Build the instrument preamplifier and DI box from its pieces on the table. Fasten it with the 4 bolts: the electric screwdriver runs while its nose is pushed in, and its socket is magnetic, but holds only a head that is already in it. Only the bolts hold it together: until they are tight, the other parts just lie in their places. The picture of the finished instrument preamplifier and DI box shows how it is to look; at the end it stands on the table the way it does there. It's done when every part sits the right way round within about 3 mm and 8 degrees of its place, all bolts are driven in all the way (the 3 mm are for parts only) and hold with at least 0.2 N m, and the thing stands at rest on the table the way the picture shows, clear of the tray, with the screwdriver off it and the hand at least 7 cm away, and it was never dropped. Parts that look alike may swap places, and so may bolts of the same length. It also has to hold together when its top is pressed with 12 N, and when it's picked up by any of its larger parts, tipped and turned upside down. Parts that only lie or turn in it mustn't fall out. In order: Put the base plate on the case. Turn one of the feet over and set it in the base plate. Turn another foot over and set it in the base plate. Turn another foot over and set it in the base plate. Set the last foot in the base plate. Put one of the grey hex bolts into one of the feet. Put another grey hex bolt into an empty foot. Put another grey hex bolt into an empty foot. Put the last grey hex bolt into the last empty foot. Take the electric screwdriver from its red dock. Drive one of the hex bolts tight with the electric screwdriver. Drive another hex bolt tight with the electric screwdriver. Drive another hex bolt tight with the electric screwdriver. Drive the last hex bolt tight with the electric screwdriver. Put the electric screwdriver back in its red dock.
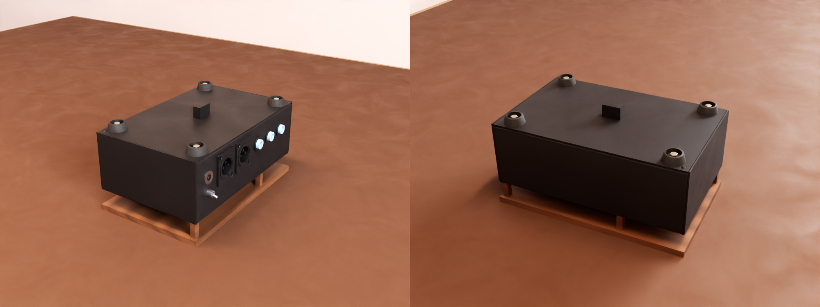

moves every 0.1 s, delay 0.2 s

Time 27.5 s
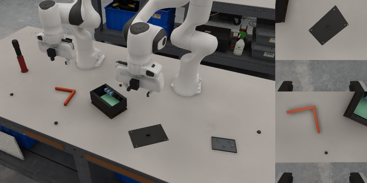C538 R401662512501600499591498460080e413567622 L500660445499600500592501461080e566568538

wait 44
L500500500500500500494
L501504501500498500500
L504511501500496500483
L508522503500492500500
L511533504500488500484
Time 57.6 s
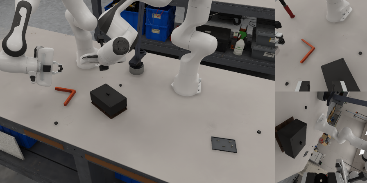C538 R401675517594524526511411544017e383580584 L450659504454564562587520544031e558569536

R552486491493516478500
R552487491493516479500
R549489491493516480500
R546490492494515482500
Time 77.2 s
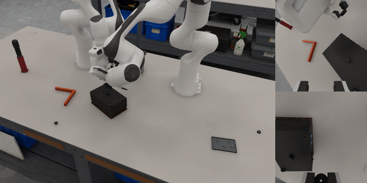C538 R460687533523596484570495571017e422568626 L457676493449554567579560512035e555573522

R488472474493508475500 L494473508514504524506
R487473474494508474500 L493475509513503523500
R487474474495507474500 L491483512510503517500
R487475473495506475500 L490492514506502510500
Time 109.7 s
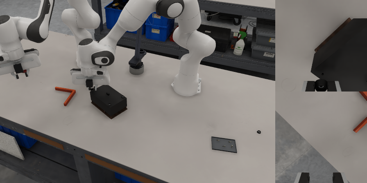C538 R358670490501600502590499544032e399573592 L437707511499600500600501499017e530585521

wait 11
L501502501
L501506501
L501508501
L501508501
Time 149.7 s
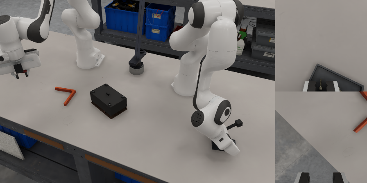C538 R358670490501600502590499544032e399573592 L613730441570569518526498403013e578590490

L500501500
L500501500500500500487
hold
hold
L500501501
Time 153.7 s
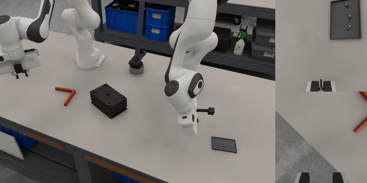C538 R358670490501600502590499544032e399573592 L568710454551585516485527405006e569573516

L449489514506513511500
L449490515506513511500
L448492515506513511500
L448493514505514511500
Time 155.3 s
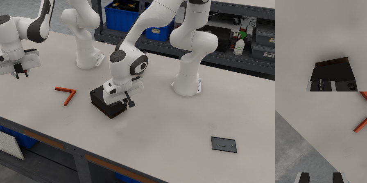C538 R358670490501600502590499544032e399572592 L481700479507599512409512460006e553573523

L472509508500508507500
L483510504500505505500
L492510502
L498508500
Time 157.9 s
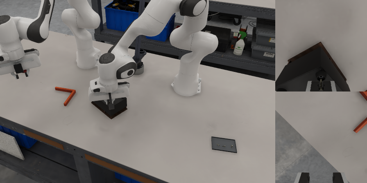C538 R358670490501600502590499544032e399573592 L463707485497599512403500478006e547580512

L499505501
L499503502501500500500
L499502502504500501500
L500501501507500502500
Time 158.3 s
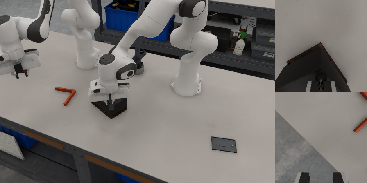C538 R358670490501600502590499544032e399573592 L463709485497599511403500478006e546580512

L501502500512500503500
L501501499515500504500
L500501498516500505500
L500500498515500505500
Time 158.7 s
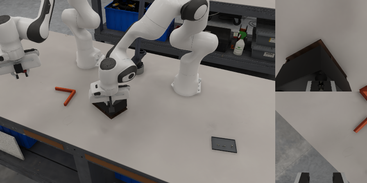C538 R358670490501600502590499544032e399572592 L463709486494597524403499478006e547582508

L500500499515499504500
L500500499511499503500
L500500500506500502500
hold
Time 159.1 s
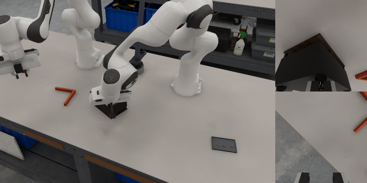C538 R358670490501600502590499544032e399572592 L463709485488589543403498477006e551586499

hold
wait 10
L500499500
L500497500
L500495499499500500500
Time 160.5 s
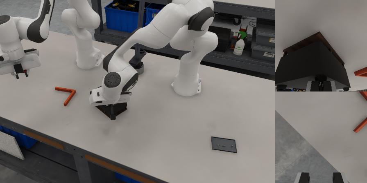C538 R358670490501600502590499544032e399573592 L463709485487588546403497477006e553587497

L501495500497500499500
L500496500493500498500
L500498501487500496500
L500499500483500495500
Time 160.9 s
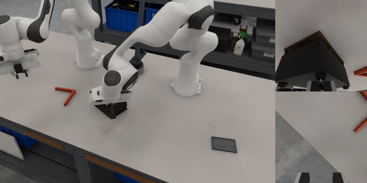C538 R358670490501600502590499544032e399573592 L463708485487589544403497477006e553586499

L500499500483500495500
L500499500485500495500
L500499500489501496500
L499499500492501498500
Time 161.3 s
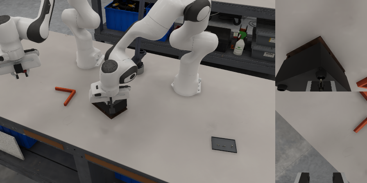C538 R358670490501600502590499544032e399573592 L463707485493596525403499477006e549582507

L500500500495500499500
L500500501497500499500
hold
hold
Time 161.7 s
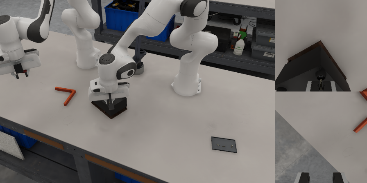C538 R358670490501600502590499544032e399573592 L463707485497599513403500478006e547580512

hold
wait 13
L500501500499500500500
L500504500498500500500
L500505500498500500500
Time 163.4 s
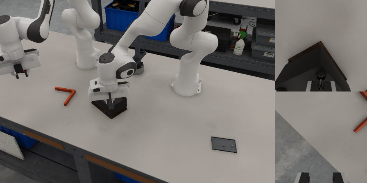C538 R358670490501600502590499544032e399573592 L463707485497599512403500478006e547580512

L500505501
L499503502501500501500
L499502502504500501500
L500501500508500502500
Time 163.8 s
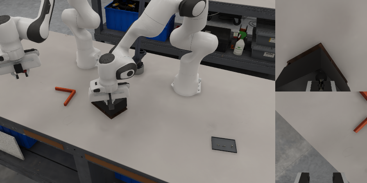C538 R358670490501600502590499544032e399573592 L463709485497599510403500478006e546580512

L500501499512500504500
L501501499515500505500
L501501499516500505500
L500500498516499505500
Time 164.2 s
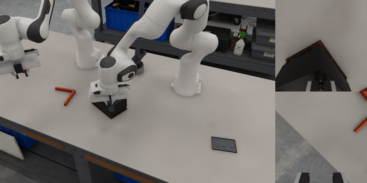C538 R358670490501600502590499544032e399572592 L463709486494598520402499478006e548582508

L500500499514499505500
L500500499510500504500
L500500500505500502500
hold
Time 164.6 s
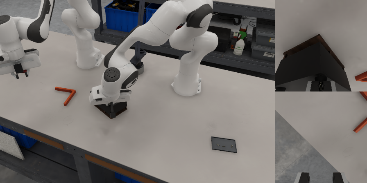C538 R358670490501600502590499544032e399572592 L463709485487591540403496477006e552586499

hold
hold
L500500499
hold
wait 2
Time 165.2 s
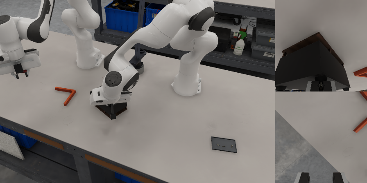C538 R358670490501600502590499544032e399573592 L463709485485588544403496477006e553587497

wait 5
L500500500500500500515
L500500500500500500509
hold
hold
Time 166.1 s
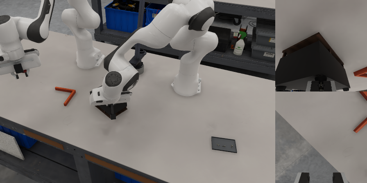C538 R358670490501600502590499544032e399572592 L463709485485588544403496477013e553587497

hold
hold
hold
hold
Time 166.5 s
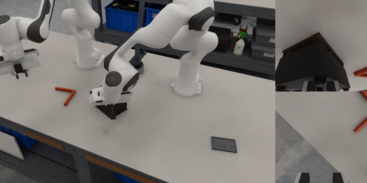C538 R358670490501600502590499544032e399573592 L463709485485588544403496477015e553587497

hold
hold
hold
hold
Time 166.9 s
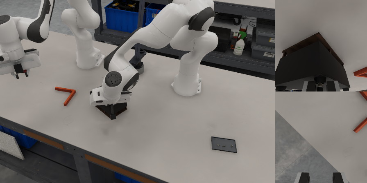C538 R358670490501600502590499544032e399573592 L463709485485588544403496477015e553587497

hold
hold
hold
hold
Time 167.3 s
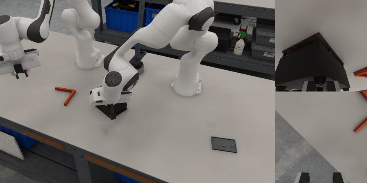C538 R358670490501600502590499544032e399573592 L463709485485588544403496477015e553587497

hold
hold
hold
hold
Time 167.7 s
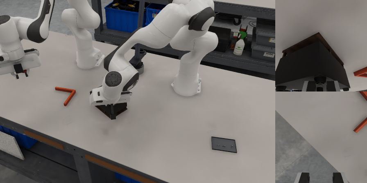C538 R358670490501600502590499544032e399573592 L463709485485588544403496477015e553587497

hold
hold
hold
hold
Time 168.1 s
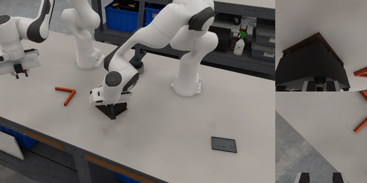C538 R358670490501600502590499544032e399573592 L463709485485588544403496477015e553587497

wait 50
L500499500
L502494500
L505487499501497499500
L514485494502489496500
L525488491504480493500
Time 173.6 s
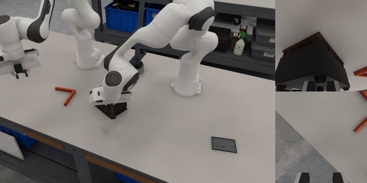C538 R358670490501600502590499544032e399573592 L463708485486588544403496477015e554586498

L531492489504475492500
L532494489504474492500
L532495489505474492500
L533496488505474492500
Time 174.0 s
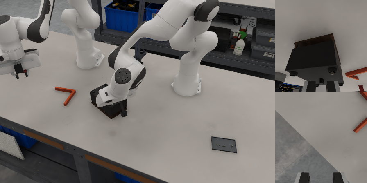C538 R358670490501600502590499544032e399573592 L472703482481588544412505453015e558580505

L532497489505475492500
L531498489506475492500
L532498488506475492500
L532498488506475493500
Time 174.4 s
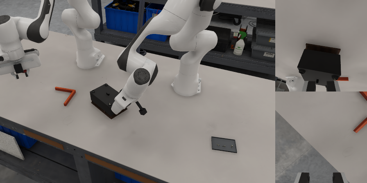C538 R358670490501600502590499544032e399573592 L485701477474587541438518424015e562575514

L532499489507475493500
L532499488508475493500
L532500488508475493500
L532500488508475493500
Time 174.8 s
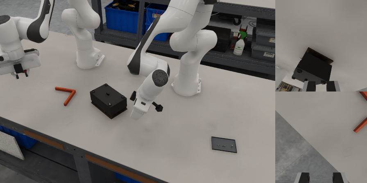C538 R358670490501600502590499544032e399573592 L499701472468586539473531409015e564572520

L532501488508475493500
L532501487508475494500
L532503489509476494500
L532503489510476494500
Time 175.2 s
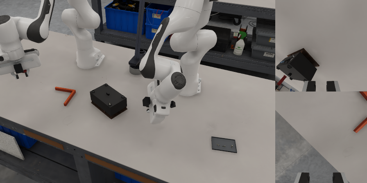C538 R358670490501600502590499544032e399573592 L513701466462585536512543411015e566571523

L532503489510476495500
L532503488510475495500
L532504489511476495500
L532504489511476495500
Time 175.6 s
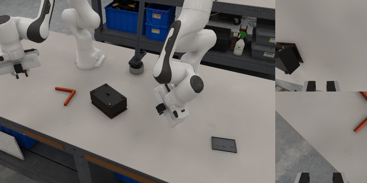C538 R358670490501600502590499544032e399572592 L526702461456584533546552429015e569571523

L532505488511476495500
L531506488512476495500
L531506489513476496500
L532506488512476496500
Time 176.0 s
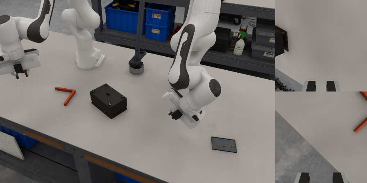C538 R358670490501600502590499544032e399572592 L540704456450582529571558460015e573572520

L532507488513477496500
L532507488513477497500
L532508488513477497500
L531508488514477497500
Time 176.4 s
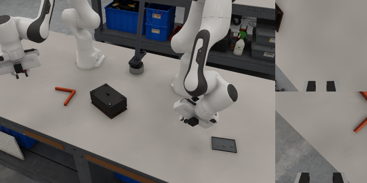C538 R358670490501600502590499544032e399572592 L554707451445579526582557499015e579574515

L531509489515477497500
L531510489515477498500
L531510489515478498500e519511487
L531511488515478498500
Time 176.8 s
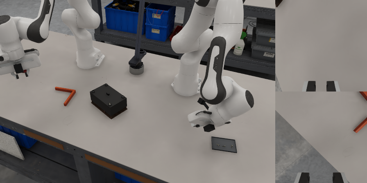C538 R358670490501600502590499544032e399572592 L568710446440577523578549539015e585577509

L531511488515478498500
L531511489515478499500
L531511489516478499500
L530511489516479499500
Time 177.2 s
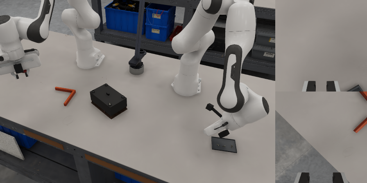C538 R358670490501600502590499544032e399572592 L581715441435574519560534573015e593582503

L530513489516479499500
L530513489516479499500
L524515492513483500500
L517515493508488500500
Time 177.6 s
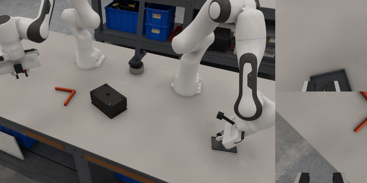C538 R358670490501600502590499544032e399572592 L595720437431571514533513594015e599589498

L509514497504494500500
L503510499501498499500
L500507500
L499505500
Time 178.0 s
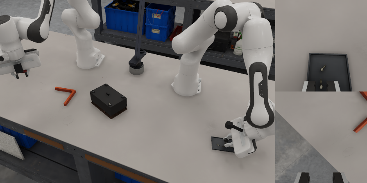C538 R358670490501600502590499544032e399572592 L603726434428569511514499599015e604595493

L500503500500500500500
hold
hold
hold
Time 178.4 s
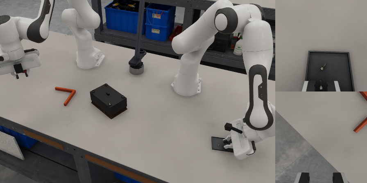C538 R358670490501600502590499544032e399573592 L602729434429569511514498599015e604596492

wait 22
L500502500500497500500
L500504500500493500500
L500504500500492500500
L500503500500495500500
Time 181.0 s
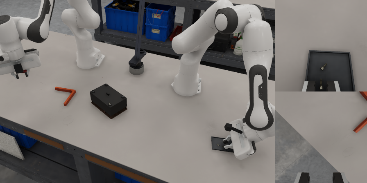C538 R358670490501600502590499544032e399573592 L603729434428569509511498599015e604596492

L500503499500497500500
L500502500500499500500
L499502500
L500501500
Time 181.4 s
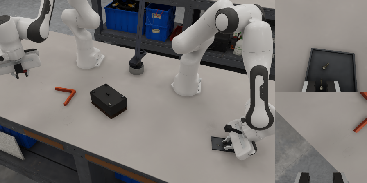C538 R358670490501600502590499544032e399573592 L603731434428569504504498600015e605596493

hold
L500501500500500500485
L500501500
hold
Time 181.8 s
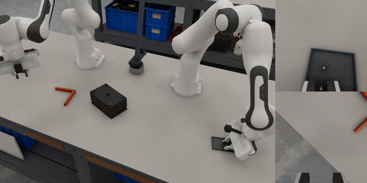C538 R358670490501600502590499544032e399573592 L603731434428569504504498600015e605596492

hold
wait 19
L499497500
L498491500
L491483498498502499500
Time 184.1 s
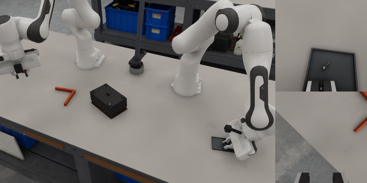C538 R358670490501600502590499544032e399573592 L603731434428569504504498600006e605596492

L477480495494506498500
L463480491491509497500
L455482489489511495500
L452483489488512495500
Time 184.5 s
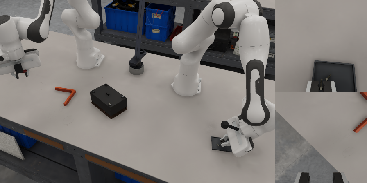C538 R358670490501600502590499544032e399573592 L596724433429571504509504599006e601592495

L450484490488512495500
L450485492489512495500
L449485493489512495500
L448486495489513495500
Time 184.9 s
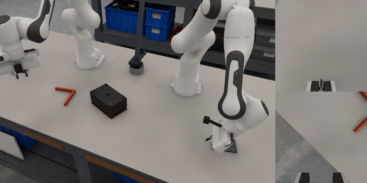C538 R358670490501600502590499544032e399573592 L576717428435576503527520594006e591585499

L448487498489513495500
L448488501489513495500e482492510
L448489503489513495500
L448490506490513495500
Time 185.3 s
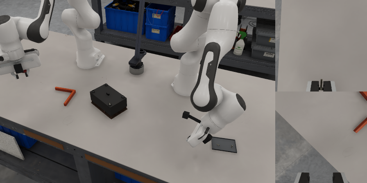C538 R358670490501600502590499544032e399573592 L554711426442581502546531583006e581581502

L448491509490513495500
L449492512491513495500
L449492513491514495500
L450492515491514495500
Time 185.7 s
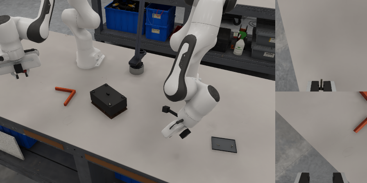C538 R358670490501600502590499544032e399573592 L531707429448585500563539567006e574578506

L451492519491514495500
L452493521491514494500
L452494522492515494500
L453495524492515494500
